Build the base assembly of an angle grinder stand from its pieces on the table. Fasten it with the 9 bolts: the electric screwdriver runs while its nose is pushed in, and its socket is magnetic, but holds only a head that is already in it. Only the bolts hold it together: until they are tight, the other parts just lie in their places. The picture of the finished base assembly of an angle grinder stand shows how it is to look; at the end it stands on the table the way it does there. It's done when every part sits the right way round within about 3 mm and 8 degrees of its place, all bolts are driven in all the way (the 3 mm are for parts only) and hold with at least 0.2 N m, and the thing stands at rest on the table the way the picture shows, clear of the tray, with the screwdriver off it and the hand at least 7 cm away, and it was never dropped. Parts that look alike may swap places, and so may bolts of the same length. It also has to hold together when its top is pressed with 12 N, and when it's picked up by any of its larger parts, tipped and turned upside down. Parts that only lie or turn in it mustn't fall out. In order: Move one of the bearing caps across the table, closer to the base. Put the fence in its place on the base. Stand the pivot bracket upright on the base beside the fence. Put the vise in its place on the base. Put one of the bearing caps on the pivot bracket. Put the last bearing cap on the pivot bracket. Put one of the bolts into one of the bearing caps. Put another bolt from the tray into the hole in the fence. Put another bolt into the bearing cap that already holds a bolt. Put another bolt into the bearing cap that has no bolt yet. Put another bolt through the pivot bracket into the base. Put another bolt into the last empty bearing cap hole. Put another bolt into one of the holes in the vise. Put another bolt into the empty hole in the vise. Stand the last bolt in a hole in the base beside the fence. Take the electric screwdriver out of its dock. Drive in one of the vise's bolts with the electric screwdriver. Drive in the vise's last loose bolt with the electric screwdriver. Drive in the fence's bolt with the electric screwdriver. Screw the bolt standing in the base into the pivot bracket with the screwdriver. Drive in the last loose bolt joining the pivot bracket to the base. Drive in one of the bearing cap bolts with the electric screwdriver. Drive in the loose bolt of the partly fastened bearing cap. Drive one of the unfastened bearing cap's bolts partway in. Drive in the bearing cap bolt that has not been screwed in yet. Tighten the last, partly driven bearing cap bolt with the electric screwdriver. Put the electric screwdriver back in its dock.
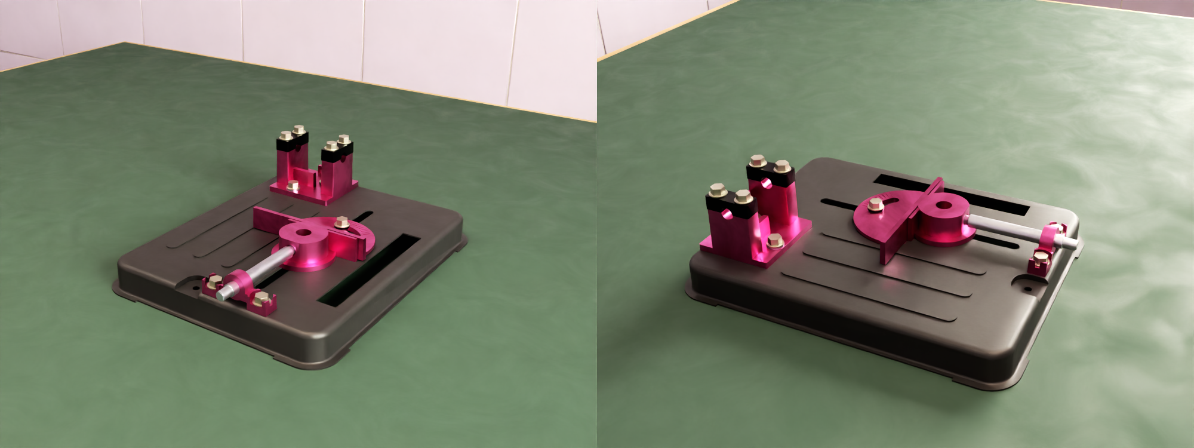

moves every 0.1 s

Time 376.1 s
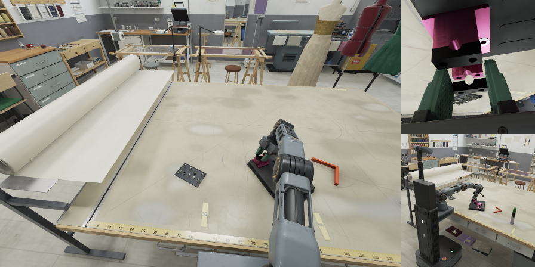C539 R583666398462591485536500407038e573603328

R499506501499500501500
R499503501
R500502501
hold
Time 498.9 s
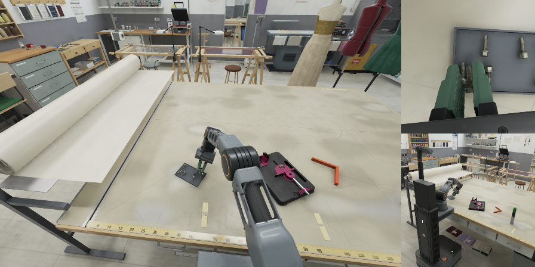C539 R501671380470582451407486534013e531594330

R539494507515488502500
R539494506514488503500
R539494506514488503500
R539494507515488503500
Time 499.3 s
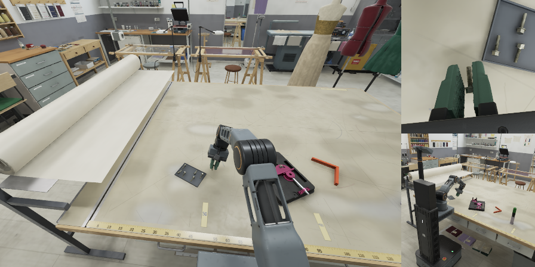C539 R520669383474590466403476511013e538584327

R538495508515488503500
R538495508514488503500
R538494508514488503500
R539493507515488503500
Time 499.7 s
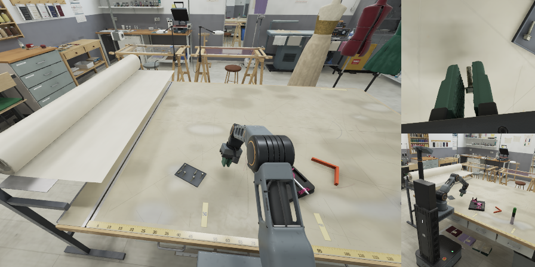C539 R536666387474595482405472488013e546577323

R539493507515488503500
R539493507515488503500
R539494507514489503500
R539494508514489503500
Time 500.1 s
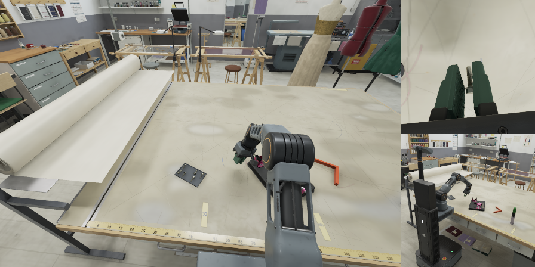C539 R552664390471596497410472466013e554572320

R538493508515488503500
R537492508515488503500
R537493507515488503500
R537494507514488503500
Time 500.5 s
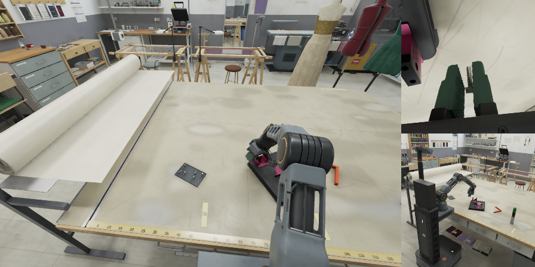C539 R568661393466593512419478446013e562571317

R537494506515488503500
R537493507515488503500
R538494507515488503500
R539495506514488503500
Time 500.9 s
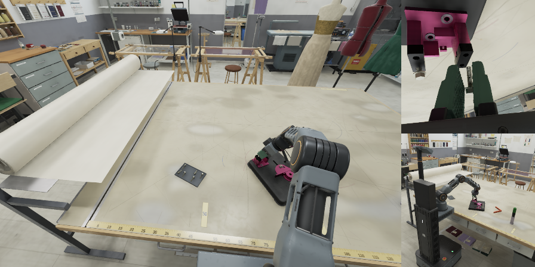C539 R582658395460589524429487431013e571573315

R538496506514489503500
R534497506514490503500
R523504505510492502500
R514510503506495501500
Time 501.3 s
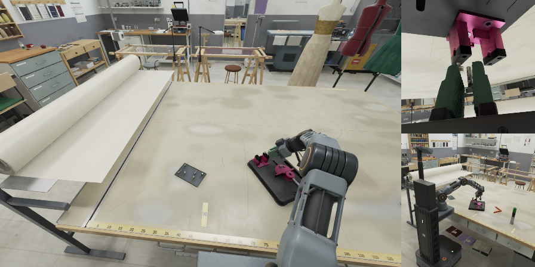C539 R595658398453582533440498420013e580580315

R506508501503498500500
hold
hold
hold
hold
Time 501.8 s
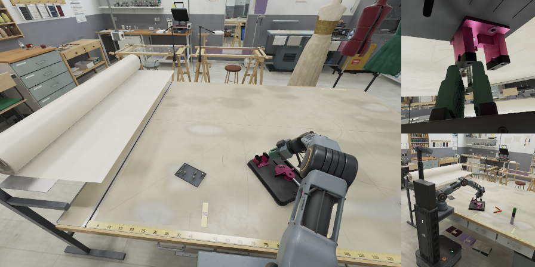C539 R597660398452581534442500419013e581581316

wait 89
R500501500
R499502500500500499500
R499502500500499498500
R499501500501499498500
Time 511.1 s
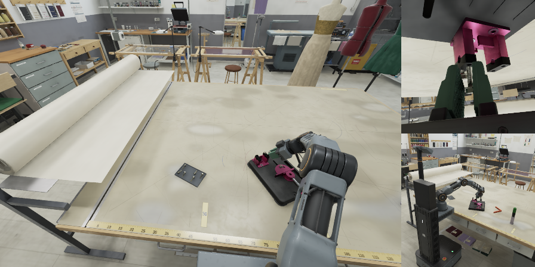C539 R596660398453581534442501418013e581581316

hold
R499501500
hold
R500501500
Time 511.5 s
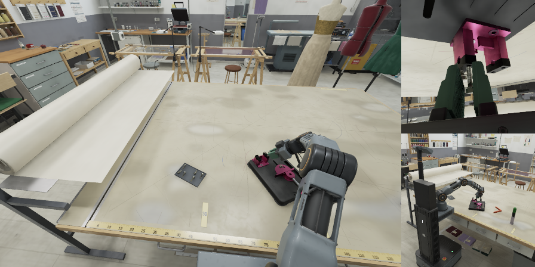C539 R596661398453581535443502418013e581581316

hold
R501501501
R500501501
hold
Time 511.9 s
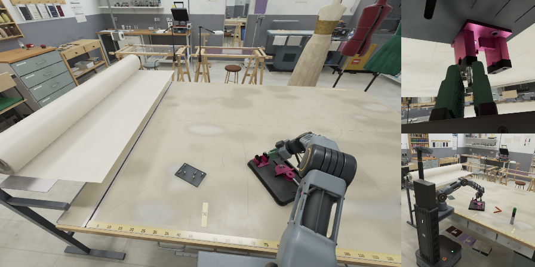C539 R596661398453581535442502418013e581582316

R499500500
R499501499
hold
R500501499
hold
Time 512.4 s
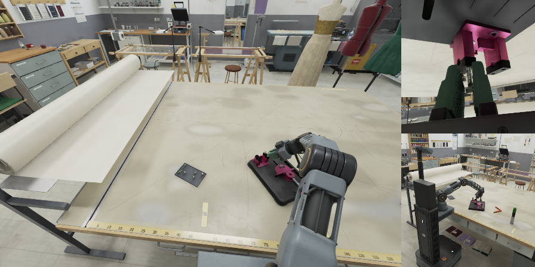C539 R596661398453581535442502418013e581581316

R501501500
hold
hold
hold
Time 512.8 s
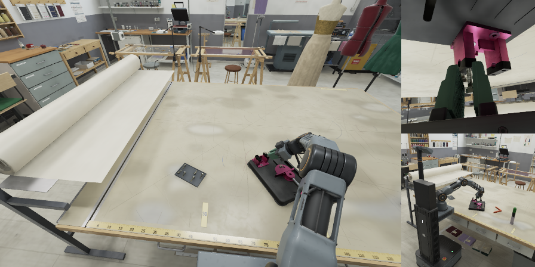C539 R596662398453581535442502418013e581582316

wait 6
R499501500
hold
hold
R501501500
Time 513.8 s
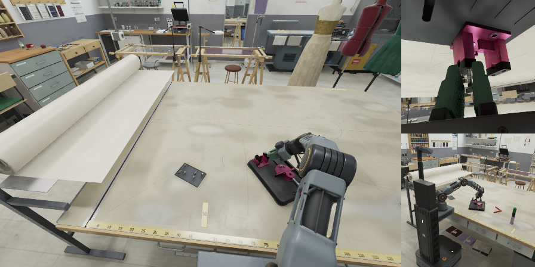C539 R596662398453581535442502418013e581582316

hold
R501501501
R500500501
R499501501
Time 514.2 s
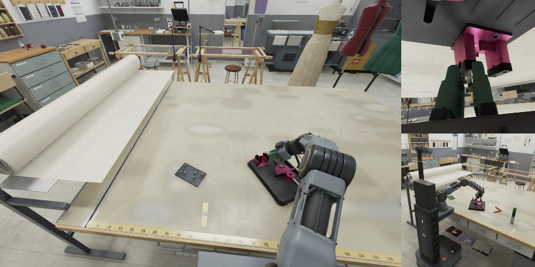C539 R596662398453581534443502418013e581582316

R498501500
R499500499
R500500499
R501501499
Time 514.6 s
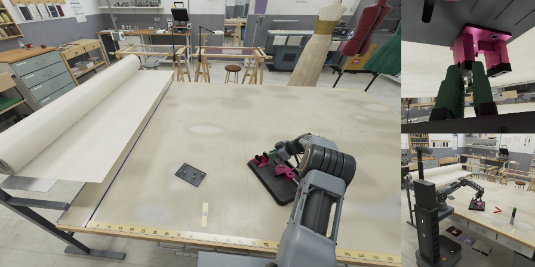C539 R596662398453581535442502418013e581582316

hold
hold
R500500500
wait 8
R500501501
